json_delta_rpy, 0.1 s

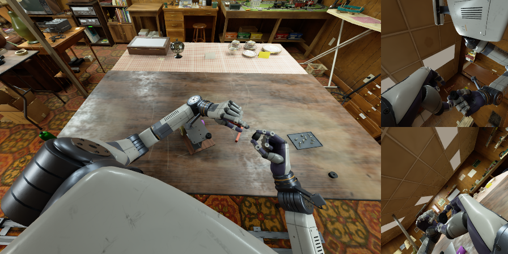R 440 -20 250, 0 98 22, 93 -8 37, 12, tips 16 29 124, 16 66 125, 7 45 63, -10 43 56, -22 42 51. L 440 39 264, 0 -97 -22, 37 21 -90, 28, tips 15 -17 124, 15 -77 125, 6 -44 74, -10 -40 66, -21 -39 60. Base. Head 32 52. Camera 113 40 625, 52 33 -79, 53 -85 0

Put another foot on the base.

{"right": {"position": {"x": 0.2, "y": 3.2, "z": 0.9}, "grip": 0.00}, "left": {"position": {"x": 0.0, "y": -2.0, "z": -0.7}}}
